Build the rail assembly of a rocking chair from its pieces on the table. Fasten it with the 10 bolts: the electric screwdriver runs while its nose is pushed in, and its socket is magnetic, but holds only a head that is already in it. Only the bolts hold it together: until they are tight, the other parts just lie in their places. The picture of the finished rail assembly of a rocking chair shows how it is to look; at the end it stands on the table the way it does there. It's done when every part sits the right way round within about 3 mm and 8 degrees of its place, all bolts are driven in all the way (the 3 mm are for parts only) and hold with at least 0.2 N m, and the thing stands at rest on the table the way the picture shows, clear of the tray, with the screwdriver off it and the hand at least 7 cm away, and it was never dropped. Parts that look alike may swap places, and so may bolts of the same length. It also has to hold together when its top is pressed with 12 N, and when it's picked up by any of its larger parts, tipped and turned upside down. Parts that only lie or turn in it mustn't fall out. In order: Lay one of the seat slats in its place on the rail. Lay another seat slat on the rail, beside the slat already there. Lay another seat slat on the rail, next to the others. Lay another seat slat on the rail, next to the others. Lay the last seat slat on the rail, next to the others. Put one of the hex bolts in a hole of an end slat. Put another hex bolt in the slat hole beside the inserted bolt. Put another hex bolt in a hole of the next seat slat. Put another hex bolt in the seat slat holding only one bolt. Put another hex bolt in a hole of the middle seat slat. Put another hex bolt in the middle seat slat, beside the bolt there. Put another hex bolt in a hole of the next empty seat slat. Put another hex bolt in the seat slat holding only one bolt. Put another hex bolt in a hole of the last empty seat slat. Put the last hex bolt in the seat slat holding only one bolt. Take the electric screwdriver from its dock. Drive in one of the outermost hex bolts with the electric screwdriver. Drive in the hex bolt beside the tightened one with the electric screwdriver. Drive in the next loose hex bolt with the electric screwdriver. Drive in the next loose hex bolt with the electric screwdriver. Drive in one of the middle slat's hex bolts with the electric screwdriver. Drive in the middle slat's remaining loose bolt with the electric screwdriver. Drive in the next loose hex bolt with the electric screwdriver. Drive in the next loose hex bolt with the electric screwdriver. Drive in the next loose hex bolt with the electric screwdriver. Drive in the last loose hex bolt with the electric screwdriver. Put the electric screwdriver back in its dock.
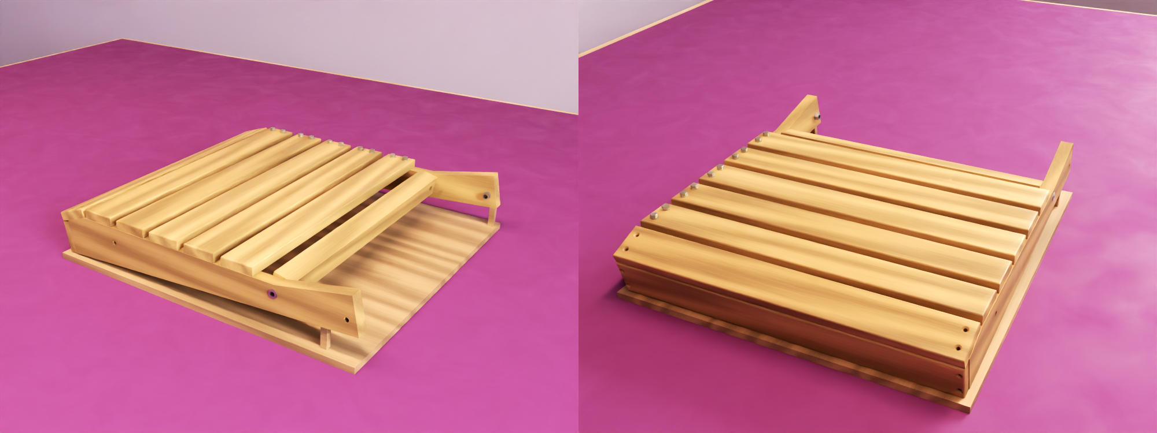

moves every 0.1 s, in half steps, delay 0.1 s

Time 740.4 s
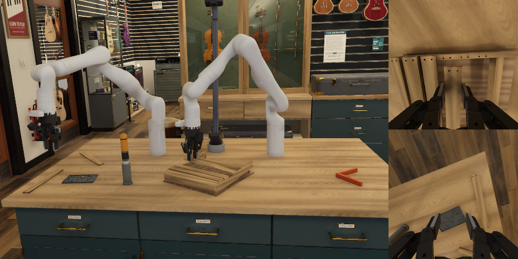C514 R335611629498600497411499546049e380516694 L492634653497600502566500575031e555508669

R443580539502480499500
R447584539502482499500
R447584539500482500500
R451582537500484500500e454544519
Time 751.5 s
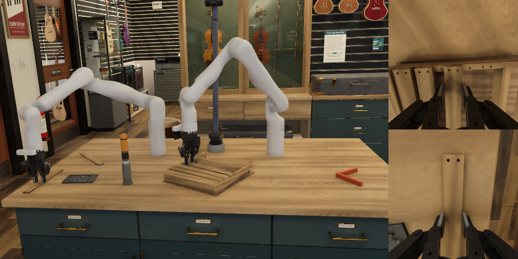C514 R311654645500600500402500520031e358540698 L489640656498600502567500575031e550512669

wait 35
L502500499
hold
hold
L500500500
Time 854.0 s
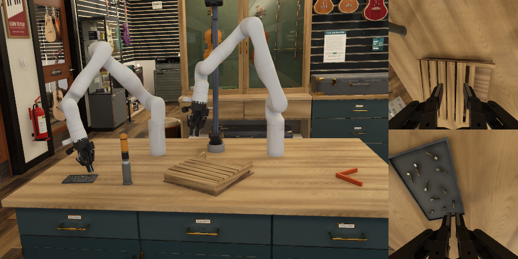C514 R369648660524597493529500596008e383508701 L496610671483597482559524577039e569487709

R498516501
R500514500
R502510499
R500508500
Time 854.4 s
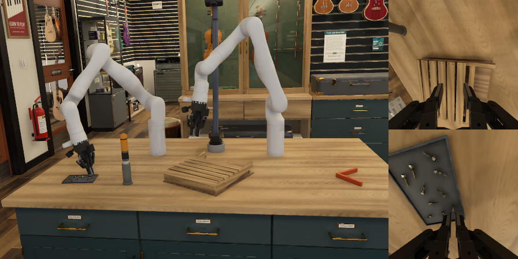C514 R369651661524597493528500596008e381510700 L496610671483597482559524577039e569487709

R500506500
R500506500
R500504500
R500506500
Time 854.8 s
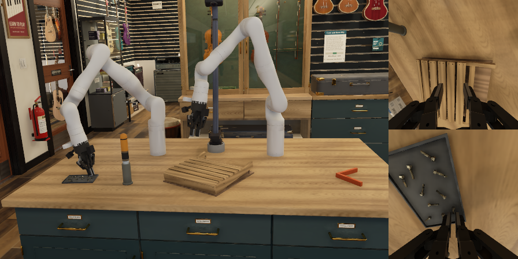C514 R369652661524597493528500596008e381511700 L496610671483597482559524577039e569487709

R500504500
R500504500
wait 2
R500502500500500500495
hold
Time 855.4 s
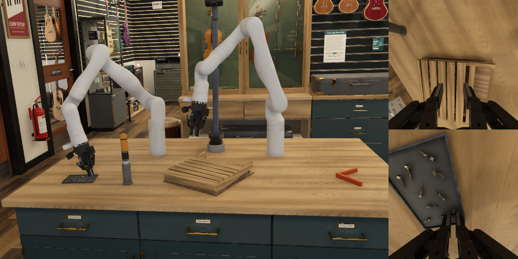C514 R369653661524597493528500596008e380512700 L496610671483597482559524577039e569487709

hold
hold
hold
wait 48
R500494500 L497500499500504500500
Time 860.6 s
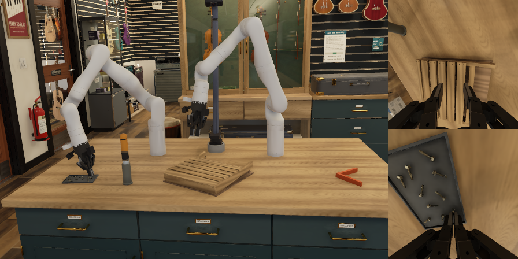C514 R369653660524597493528500596002e380512700 L496610671483597482559524577039e569487709

R500484500 L494500501501508502500
R501464497 L489502500499518503500
R503444497500496500500 L485504500499526503491
R511420495496486502500 L480506500499534503500
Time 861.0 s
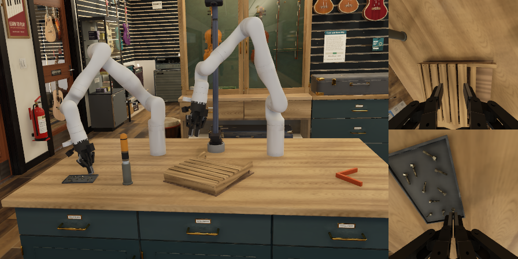C514 R370648660524597493528500596002e382510701 L494611671480597484566525571039e569487707

R520404495495476504500 L479506498497538503500
R526396495495470504500 L478506501498538505500
R529398496495466504500 L480506500498538505495
R530402498495464504500 L480506500495538504500
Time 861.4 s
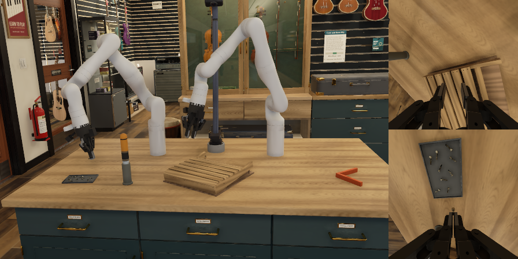C514 R374625660522597494507505600002e396497709 L489612671473596489583529547025e569488701

R534404498494464505500e547462542 L479504498494538505500
R534414498495464504500 L478504499494538505500
R531422497495464504500 L481504497494538505495
R531434497495462504500 L480506500494538505500
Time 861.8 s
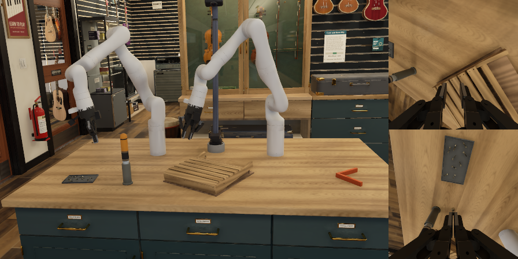C514 R380609659520598495484508598002e403491716 L485613671468595492591533525020e570489697

R533440496494462505500 L479506498494538505500
R535448495495462504500 L479506498492538506500
R533452496495462504500 L479504498490536507494
R534460498495462504500 L481506502492536506500
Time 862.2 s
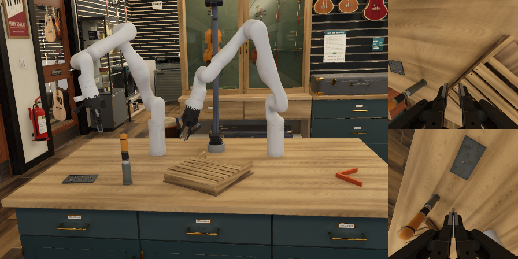C514 R387595659517599496454511588002e412486722 L480614671463593496593537493014e570491688

R533464501495462504500 L480506500490536507500e499510472
R533468501495462504500 L479506498489536505500
R531472501495462502500 L480508500489538505500
R531478501495462502500 L479506498487536506500
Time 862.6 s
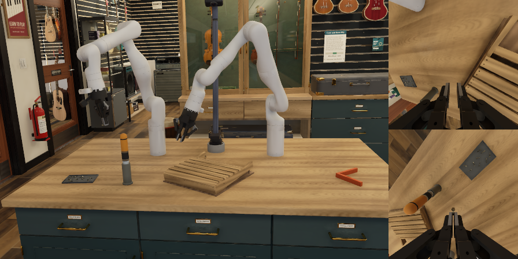C514 R393589659514599497434512574002e416485725 L476615671459591499587539469014e570493684

R531482501495464502500 L479508498487536506500
R532482503495464502500 L477504502485536507500
R532484503496462502500 L481508497487536506500
R530488504496462502500 L479506503487536506500
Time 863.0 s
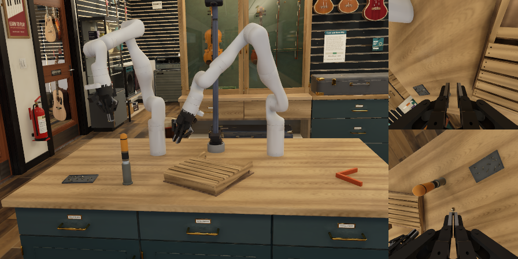C514 R399585659513599497416513553002e420483729 L471617671455590502573538443014e569496677

R532490503496462500500 L479506498485534505500
R533492505496462500500 L477504502485534505500
R531494506496462500500 L479506498485534505500
R531494506493462499500 L479506498483534506500
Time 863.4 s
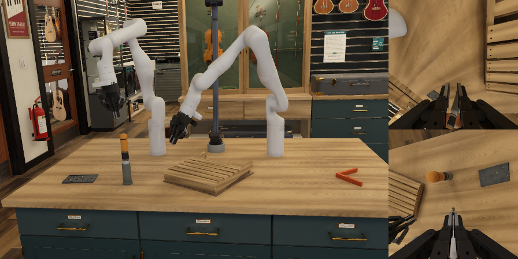C514 R406583660513599497405514527002e423482731 L466618672453588504555533423014e568500671

R531494506493464499500 L480506500483536506500e497524464
R531496506495464498500 L478506501483536506500e501532453
R531498506495462498500 L479506498483534506500e501536449
R532500508494462496500 L480506500484534503500e498538452
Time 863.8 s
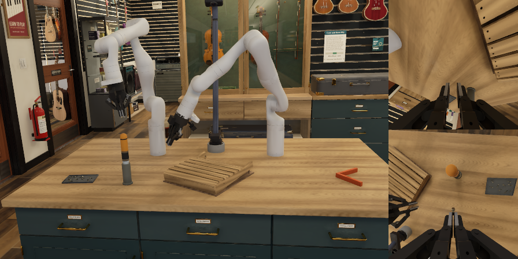C514 R412582661515599497401515499002e426482734 L462619672451587505531524408014e567505664

R533500509493464494500 L481506497482534504500e496536458
R533504509493464494500 L481508497482534504500e495538460
R531508510490464493500 L480508500482534504500e495542459
R530512508490464493500 L481506502482532504500e494544461
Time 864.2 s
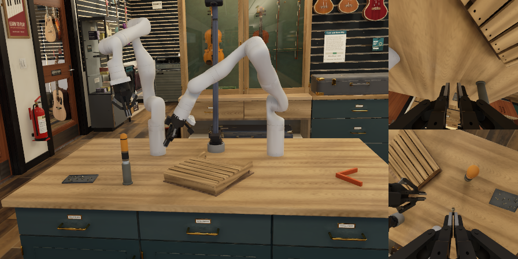C514 R419583662519598497406517471002e428481736 L458620672450587507506512401014e567513654

R530514508490464493500 L482506499484528503500e493540466
R533518509490464491500 L487506501488522503500e493532475
R531522510490464491500 L491504500492514501500e496524482
R531526510489464490500 L496500500
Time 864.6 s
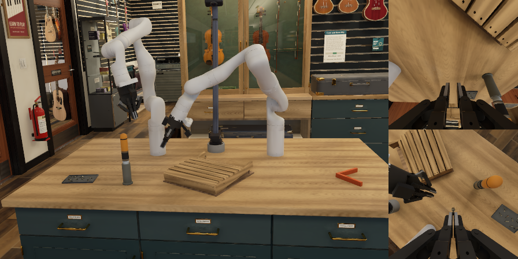C514 R426587664526596495420519443002e429481738 L455622672450586507487501401014e565523646

R529532511489466490500 L498500501498502501500
R527540512488466488500
R527546512485466487500
R528550514485468487500e469506494
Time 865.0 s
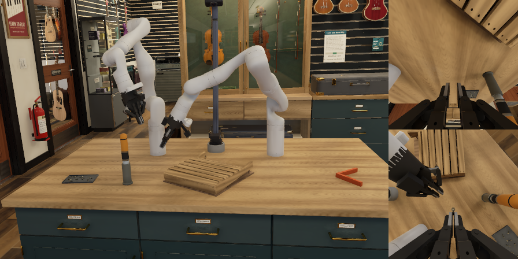C514 R431594666534594495436519425002e427481737 L455622672450586507486500401014e565523646

R530554513484470488500
R530560513483470486500
R529566516483468486500
R526574515482470484500
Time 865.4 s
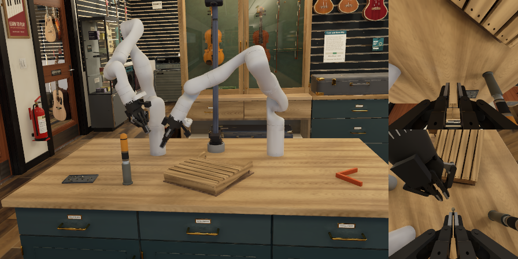C514 R438606668545589493457515411002e419483734 L455622672450586507486500401014e565523646

R526582515480472485500
R526582515480474485500
R524576514481476487500
R516558511486482489500
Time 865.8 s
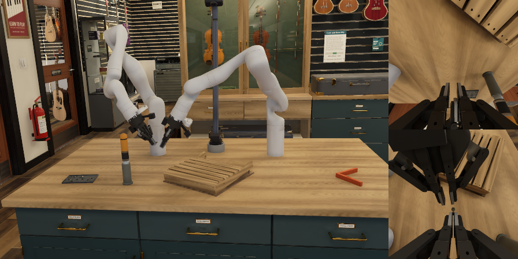C514 R445625671558581492480504402002e393494724 L455621672450586507486500401014e565523646

R508538507492490493500
R504518505497494497500
R501506502
hold
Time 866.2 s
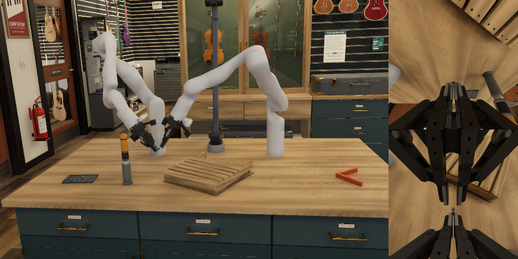C514 R446630672561579492486501401002e385499721 L455621672450586507486500401014e565523646

hold
hold
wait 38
L496504500
L493508499
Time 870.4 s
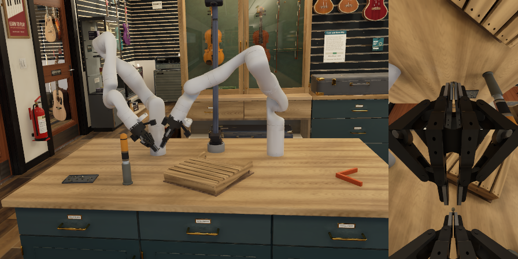C514 R446630672561579492486501401002e385499721 L455622672450586507486500401014e565523646

L492512501
L492512501501500497500
L495512502
L496508500
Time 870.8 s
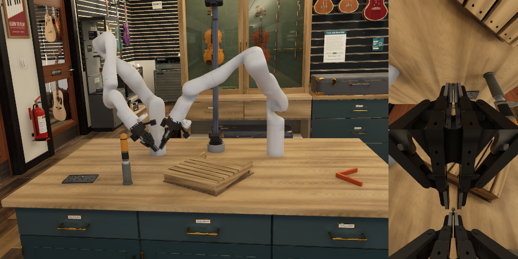C514 R446630672561579492486501401002e385499721 L453624673450586507486500401014e563525646

L497506499
L497504499
hold
hold
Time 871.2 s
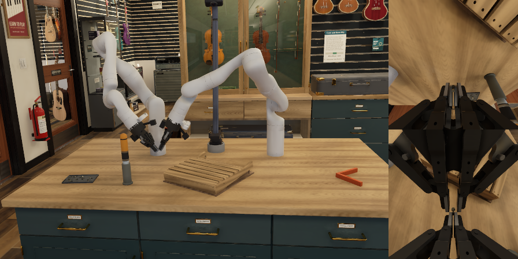C514 R446630672561579492486501401002e385499721 L452625673451587508486500401014e562526646

L500500500500500500492
hold
hold
R500500500498500501500
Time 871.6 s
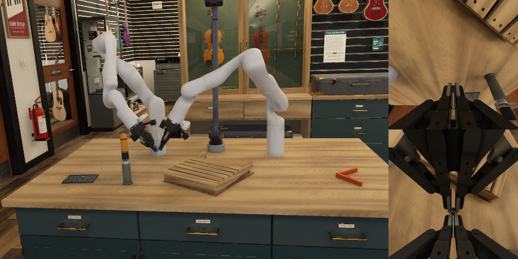C514 R446630672561579492486501401002e385499721 L452625673451587508486500401006e562526646

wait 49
R500500500500500500514
R500500500500500500508
hold
hold
hold
hold
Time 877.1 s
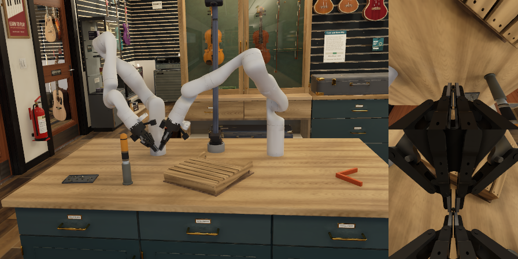C514 R446630672561579492486500401002e385499721 L452625672451587508486500401006e562526646

hold
hold
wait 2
R498498501
R492490501
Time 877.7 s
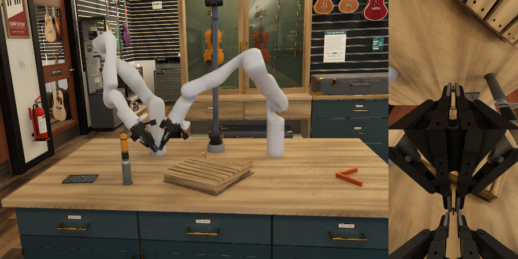C514 R446630672561579492486500401014e385499721 L452625672451587508486500401006e562526646

R479480503501500502496 L503498501
R458470499498496505500 L508488499
R436470494494492511500 L514476492502496499500
R415482487491488519500 L516468482506486493500
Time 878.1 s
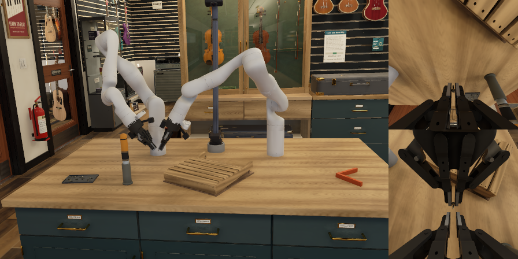C514 R441626672559580492487500401010e388496725 L453624673451587508486501401006e563525646

R402496482492484526500 L517470475509476485500
R395510477491480528500 L514476472512472482500
R395518477491480528500 L513486470513470481500
R398522478493480527500 L511496466513468479500
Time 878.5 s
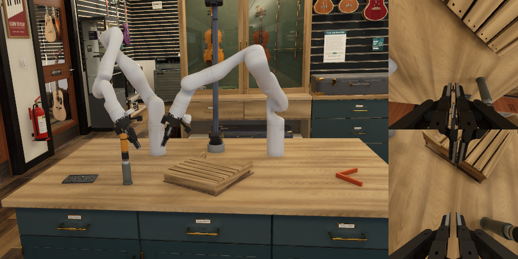C514 R422624669546588491498491400010e392493729 L456618668457590506501507400006e564522647

R397524480493480529500 L511502466511466480500
R399526480493480529500 L512506468509466481500
R401530479493480529500 L514508467506466480500
R402530476495480528500 L514510467506466480500
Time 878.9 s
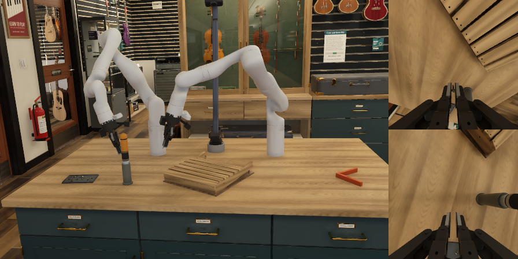C514 R401629665530595492514487402010e390495726 L459618660469595504526513404006e560523649

R400530477498480529500 L512512468506466480500
R399530480498478529500 L513516466504464480500
R404534482500478529500 L514518467503464481500
R407538483500480529500 L515520469501464482500
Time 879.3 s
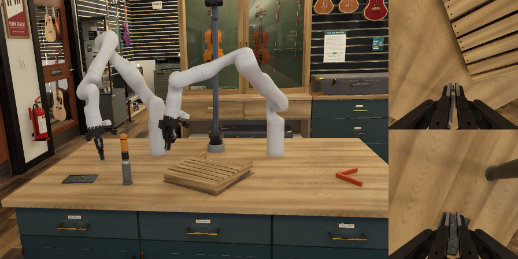C514 R380635660512599492531489406010e387498721 L462621653482598502551511415006e553525652

R411542483499480527500 L514524467501466482500
R417544485500482524500 L511530471501468482500
R430540485501486522500 L510534474500472485500
R450530487501490517500 L506532484498482490500
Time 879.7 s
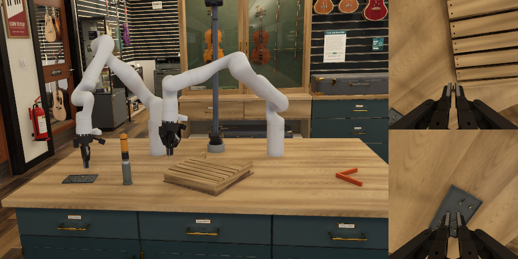C514 R361643657495600492546496411010e383503713 L465626646494600501572504430006e546530653

R468518492500494511500 L504530489498490495500
R488510497 L500524496
L501518497
hold
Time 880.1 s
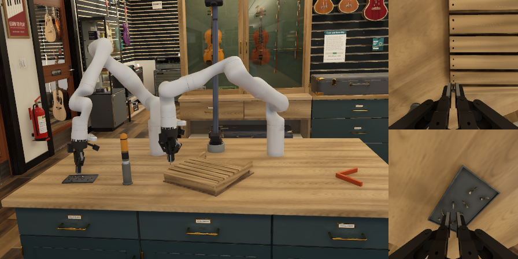C514 R353647655488599492550500414010e382506709 L466633643499600499578500438006e542534653

L500502500
L500500500
hold
hold
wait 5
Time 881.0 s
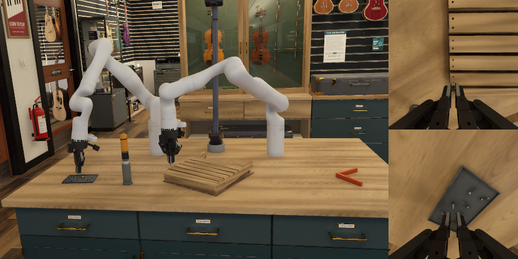C514 R353647655487599492550500414010e382506709 L466633643499600499578500437006e542534653

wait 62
R499506498 L500502500
R499514498 L500504500
R500518500 L501508502501498497500
R500516500 L503510501
R500514500 L501508502499500498500
